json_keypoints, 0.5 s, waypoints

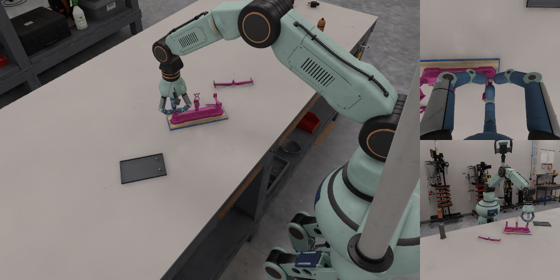R 611 46 81, 0 1 -100, 93 38 1, 14, tips 0 -15 133, 13 8 133, -13 7 133. Base. Camera -14 649 836, 42 -54 -73, -79 -61 -1
{"arm": {"points": [611.0, 45.3, 201.3, 595.7, 39.6, 81.3, 627.1, 52.4, 81.4], "thumb": [0.0, -14.9, 132.5], "index": [13.1, 7.8, 132.6], "middle": [-12.7, 7.4, 132.5]}, "base": [0.0, 0.0, 0.000]}

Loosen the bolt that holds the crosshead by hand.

{"arm": {"points": [611.1, 45.3, 200.7, 602.1, 42.3, 80.6, 620.6, 49.9, 80.7], "thumb": [0.0, -8.5, 129.4], "index": [5.5, 3.0, 128.2], "middle": [-5.2, 2.9, 128.0]}}
